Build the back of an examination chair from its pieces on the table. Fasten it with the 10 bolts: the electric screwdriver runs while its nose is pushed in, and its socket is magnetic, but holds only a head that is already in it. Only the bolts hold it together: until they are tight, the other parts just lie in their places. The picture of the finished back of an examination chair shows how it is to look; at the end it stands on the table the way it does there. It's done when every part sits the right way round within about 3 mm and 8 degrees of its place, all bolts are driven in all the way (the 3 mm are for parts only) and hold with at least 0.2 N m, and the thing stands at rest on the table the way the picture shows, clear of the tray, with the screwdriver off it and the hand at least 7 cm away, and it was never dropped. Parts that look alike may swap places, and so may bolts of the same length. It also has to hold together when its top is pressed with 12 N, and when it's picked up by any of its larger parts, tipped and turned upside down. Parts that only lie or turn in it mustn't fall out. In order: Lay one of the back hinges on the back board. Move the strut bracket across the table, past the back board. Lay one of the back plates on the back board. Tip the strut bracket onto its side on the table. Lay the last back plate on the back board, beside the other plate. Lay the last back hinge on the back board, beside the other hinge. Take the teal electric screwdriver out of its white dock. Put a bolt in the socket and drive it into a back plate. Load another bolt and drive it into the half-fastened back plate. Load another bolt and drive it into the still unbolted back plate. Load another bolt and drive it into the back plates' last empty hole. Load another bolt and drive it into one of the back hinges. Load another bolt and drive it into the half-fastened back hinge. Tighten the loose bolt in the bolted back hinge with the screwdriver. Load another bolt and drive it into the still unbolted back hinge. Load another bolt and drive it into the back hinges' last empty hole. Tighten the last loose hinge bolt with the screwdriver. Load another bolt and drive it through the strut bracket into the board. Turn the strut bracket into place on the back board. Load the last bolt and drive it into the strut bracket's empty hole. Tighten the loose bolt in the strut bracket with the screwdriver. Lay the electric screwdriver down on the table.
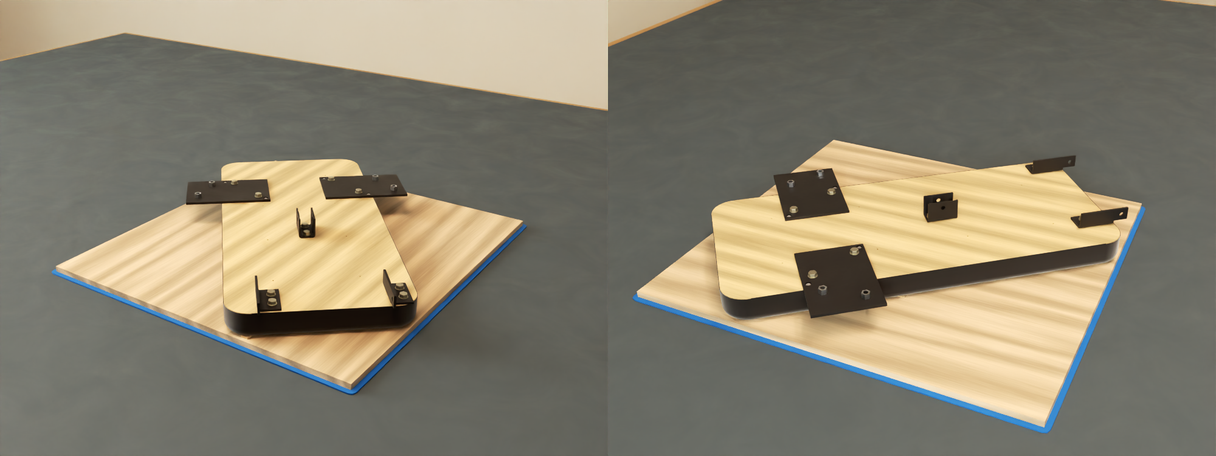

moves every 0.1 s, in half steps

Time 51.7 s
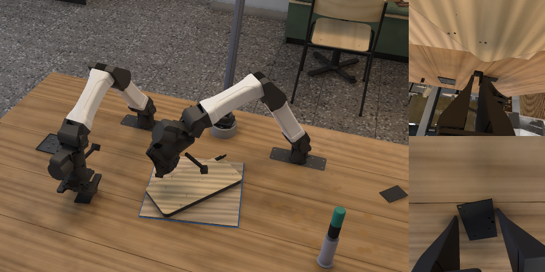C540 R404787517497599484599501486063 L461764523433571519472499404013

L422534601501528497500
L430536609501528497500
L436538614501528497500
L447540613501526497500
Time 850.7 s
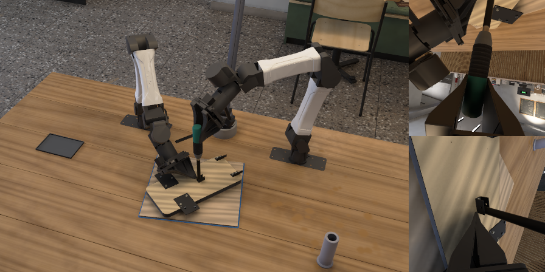C540 R497779529552563443542423452000 L493733528430549448560500420030

L540602503508502460500
R411682621564512556500 L548612506509502453500
L550612506
R410680619566512557500
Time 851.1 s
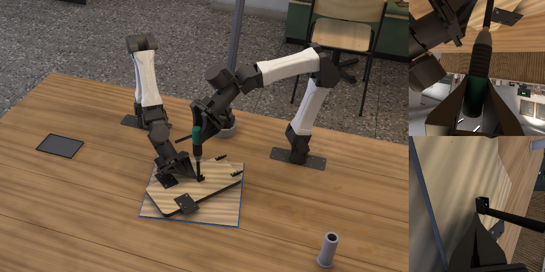C540 R497778529553561442541421454000 L493735528430550449559501419030

hold
L543586504506502461500
L519536499500500483500
L502502495497502497500
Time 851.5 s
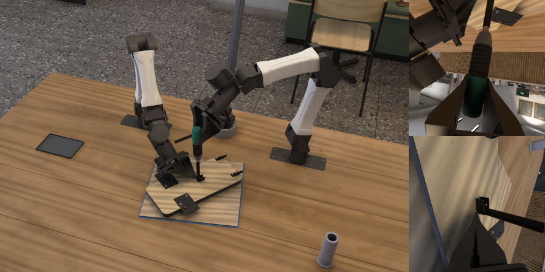C540 R497778529553561442540421454000 L493734527430549448560502420030

L498500494496502500500
hold
hold
hold
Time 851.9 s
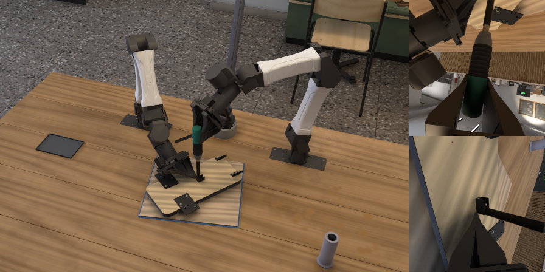C540 R497778529553561442540421454000 L493734527430549448560501420030

hold
hold
hold
hold
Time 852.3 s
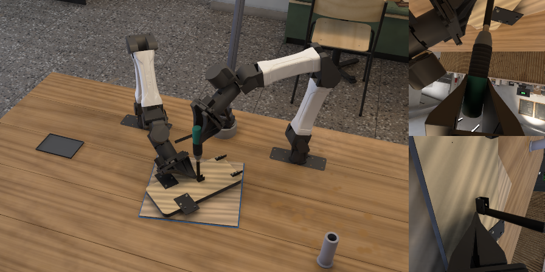C540 R497778529553561442540421454000 L493734527430549448560501420030

hold
hold
hold
hold
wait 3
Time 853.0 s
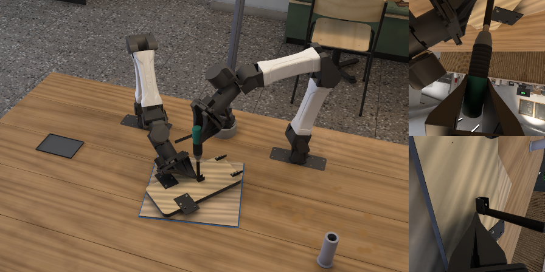C540 R497778529553561442540421454000 L493734527430549448560501420030

hold
hold
hold
hold
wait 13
